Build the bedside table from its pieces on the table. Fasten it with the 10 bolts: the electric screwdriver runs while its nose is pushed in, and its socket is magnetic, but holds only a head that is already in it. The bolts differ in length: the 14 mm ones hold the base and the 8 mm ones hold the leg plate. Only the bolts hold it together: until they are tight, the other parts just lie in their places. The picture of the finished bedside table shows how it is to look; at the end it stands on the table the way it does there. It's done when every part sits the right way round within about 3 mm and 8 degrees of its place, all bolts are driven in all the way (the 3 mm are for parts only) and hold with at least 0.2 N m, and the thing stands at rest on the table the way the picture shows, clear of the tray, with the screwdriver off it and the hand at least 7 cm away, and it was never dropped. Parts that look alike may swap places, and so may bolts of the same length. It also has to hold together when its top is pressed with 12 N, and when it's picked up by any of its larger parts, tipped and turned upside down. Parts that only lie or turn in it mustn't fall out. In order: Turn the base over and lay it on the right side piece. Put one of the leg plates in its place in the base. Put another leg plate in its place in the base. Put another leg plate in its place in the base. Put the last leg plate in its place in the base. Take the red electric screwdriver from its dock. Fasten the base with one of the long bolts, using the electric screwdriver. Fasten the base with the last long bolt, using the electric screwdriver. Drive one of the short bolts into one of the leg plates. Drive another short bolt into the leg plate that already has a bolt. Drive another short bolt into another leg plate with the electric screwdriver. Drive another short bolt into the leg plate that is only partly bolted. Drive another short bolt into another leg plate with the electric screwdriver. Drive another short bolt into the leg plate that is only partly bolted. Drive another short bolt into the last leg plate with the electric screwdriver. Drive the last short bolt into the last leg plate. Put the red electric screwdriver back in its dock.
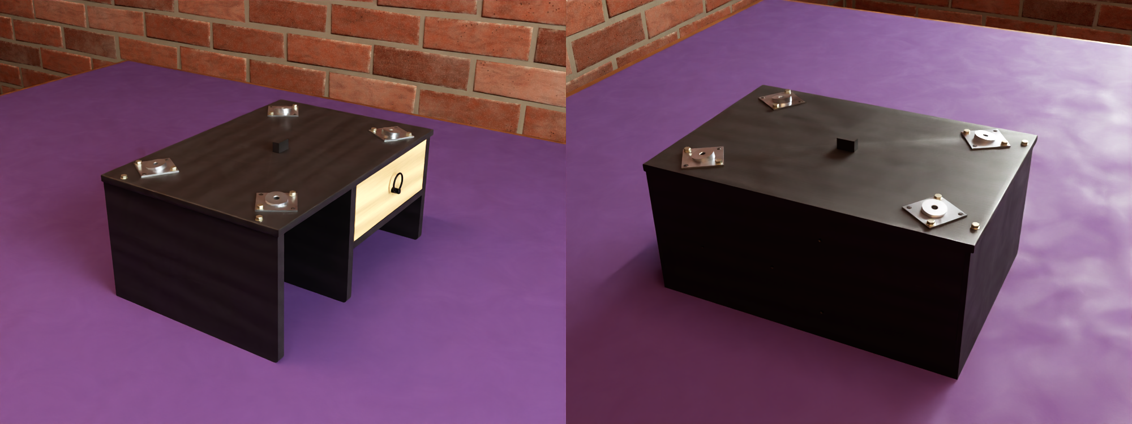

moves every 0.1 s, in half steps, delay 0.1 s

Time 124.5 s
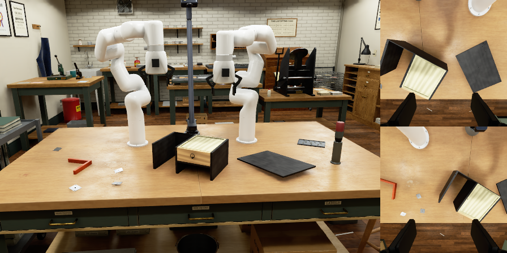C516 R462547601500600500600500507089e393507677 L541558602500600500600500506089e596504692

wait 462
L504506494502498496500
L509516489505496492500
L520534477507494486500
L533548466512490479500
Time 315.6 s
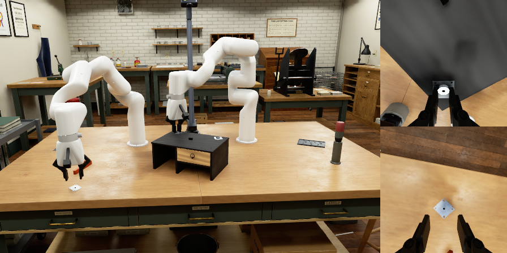C516 R381629530501600499403501476048e383527628 L483604615497600501414498449019e569505667

L500504500498508496500
L500504500498504496500
L500504500498498496500
L500504500500494498500
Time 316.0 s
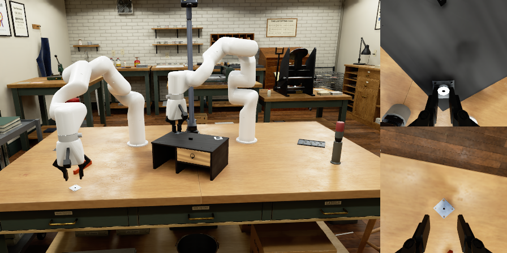C516 R381629530501600499403501476048e383527628 L483605615499600500413499451019e569505667

L500506498500490498500
L500506498500486500500
L498506498500482500500
L498506498502484500500
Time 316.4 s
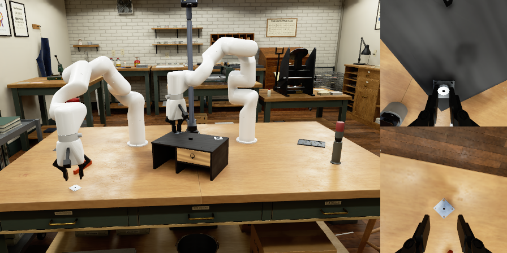C516 R381629530501600499403501476048e383527628 L482605615500600500417500445019e568505666

hold
hold
L500506500
hold
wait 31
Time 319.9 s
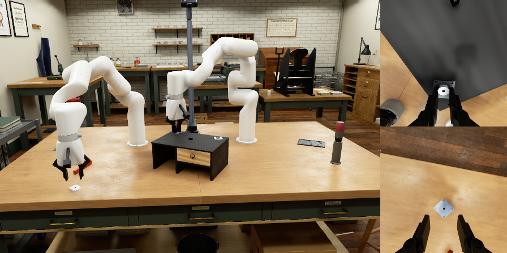C516 R381629530501600499403501476048e383527628 L482605615500600501419500441019e568505666

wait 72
R500500500500498500503
R500502500498490498503
R498506502494480494503
R494512504491466487503
R494514504485454483496
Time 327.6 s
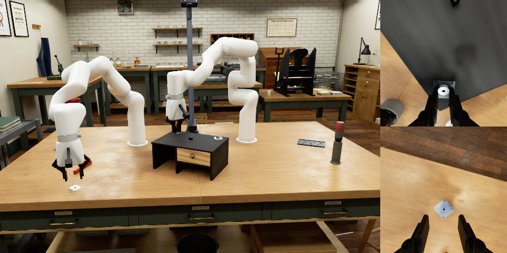C516 R381630530504600497406503465051e382527629 L482605615500600501419500441019e568505666

R494516506481446483500
R494514504479444484500e454522529
R494514504477444484500
R496514502479450486500
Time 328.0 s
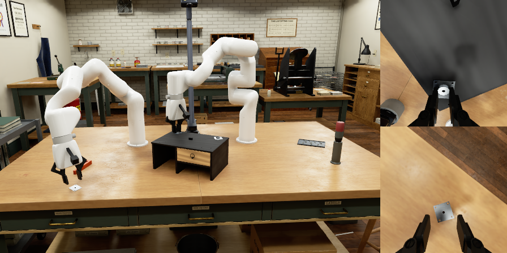C516 R379633531521597486433504426047e369533636 L482605615500600501419500441019e568505666

R496518502483462491500
R502516498486476493500
R502516498494488496500
R502516498
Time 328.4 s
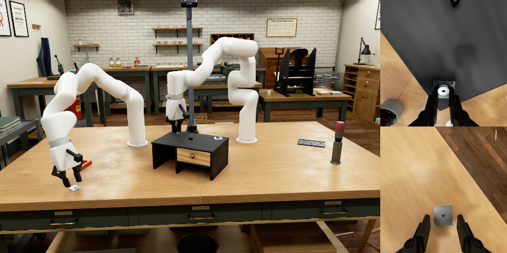C516 R379636531529594482449500414047e364538639 L482605615500600501419500441019e568505666

R504512498
R502508500500502500460
R500502498500500500460
R502500500500500500460
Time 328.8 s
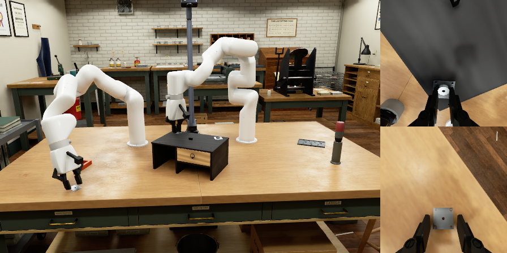C516 R379638530530594483450500414047e363540638 L482605615500600501419500441019e568505666

R500500500500500500460
R500500500500500500463
hold
hold
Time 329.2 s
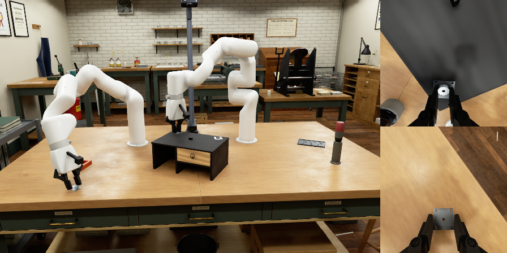C516 R379638530530594483450500414036e363540638 L482605615500600501419500441019e568505666

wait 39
L500504500
L500500500500498500514
L500500500500498500509
hold
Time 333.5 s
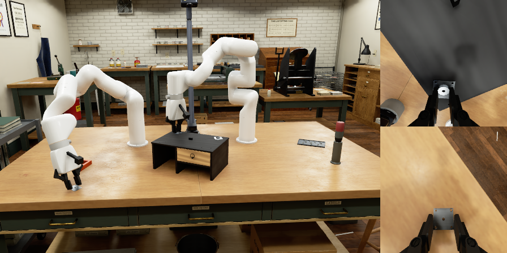C516 R379638530530594483450500414036e363540638 L482604615500600501420500440023e568505666

hold
L500498500
R500494500 L500492500
R500484502 L500482500
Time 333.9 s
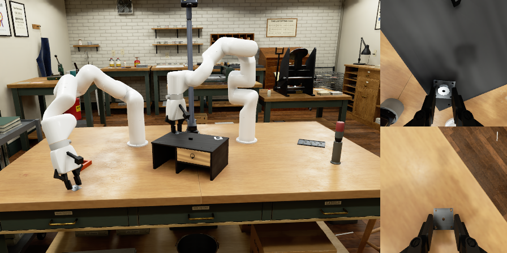C516 R379638530530594483450500414036e363540638 L482605615500600501420500440028e568505666

R512466507502508496500 L504470496500498504505
R529456512507516490500 L511458493499492512500
R550452524513526485500e517462519 L525454486500482524500
R566452535518536477500 L538456481503474534496
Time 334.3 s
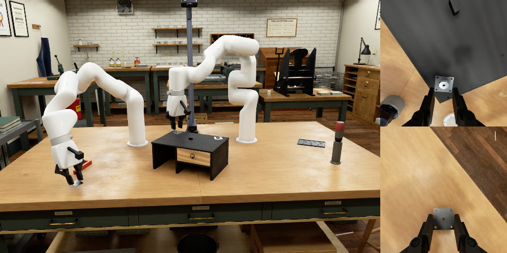C516 R382632532532593483445504417036e364537641 L484598614496600500422497438034e571504670

R579452538522540474500 L548460472505468542500
R581454540526542472500 L552460470506464549500
R585450542528542470500 L557460466510462553500e554502560
R581452542528542472500 L555460468514466553500
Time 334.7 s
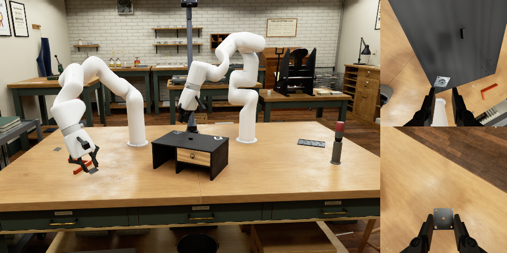C516 R399621540544589486425528439036e368528647 L493589609466594498442478421030e581502686

R583452542530542472500e524466528 L556458470518468551500
R583452540532540472500 L554458470520470552500
R581454542534538472500 L554458470524472552500
R583454544538538473500 L554456470526476552500
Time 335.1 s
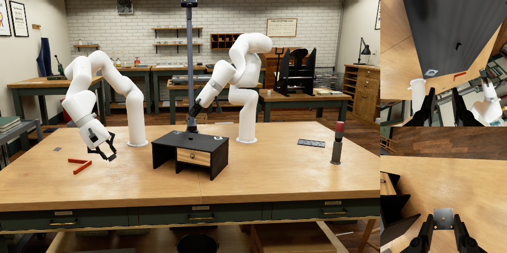C516 R417611549558581489420554474036e373521653 L505580602433574496474472408030e591503695

R585454546540536475500 L555454468528478552500
R583452544540536475500 L555458468530480552500
R581452544540532475500 L542466473527486546500
R581452542542532475500 L530474478521490538500
